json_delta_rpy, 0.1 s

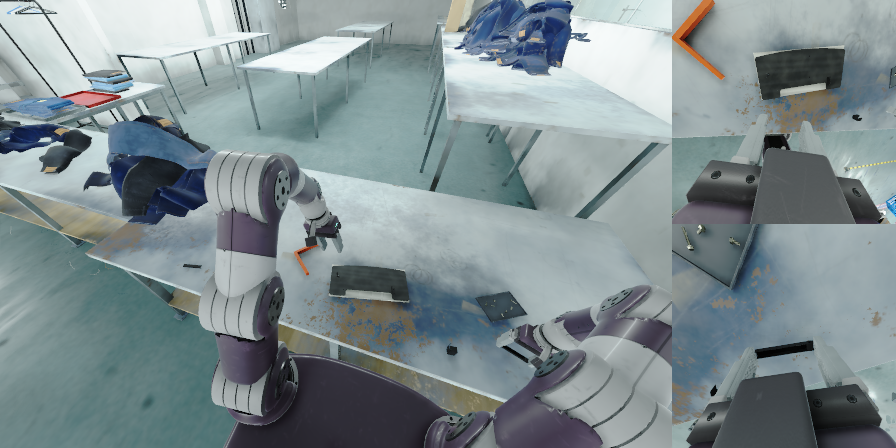R 389 -448 51, 2 7 -100, -31 -95 -8, 81. L 447 176 267, 7 -26 -96, -6 -96 26, 47. Base. Camera 20 23 830, 67 22 -71, 31 -95 0

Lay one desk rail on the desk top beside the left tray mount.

{"right": {"position": {"x": 5.5, "y": 22.8, "z": 3.9}, "rotation": {"roll": 1.7, "pitch": -1.2, "yaw": 4.5}, "grip": 0.75}, "left": {"position": {"x": 11.0, "y": -4.7, "z": -15.1}, "rotation": {"roll": -3.7, "pitch": -1.3, "yaw": -0.4}, "grip": 0.42}}
